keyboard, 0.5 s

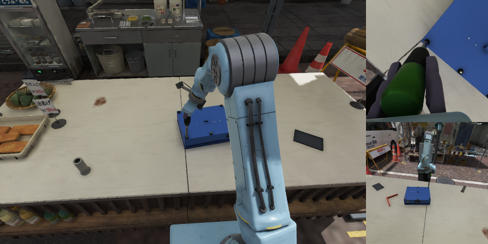R 25 534 585, -31 94 15, 44 0 90, 30. Base. Camera 796, 0 72 70, 100 0 0

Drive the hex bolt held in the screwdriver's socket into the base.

> x30
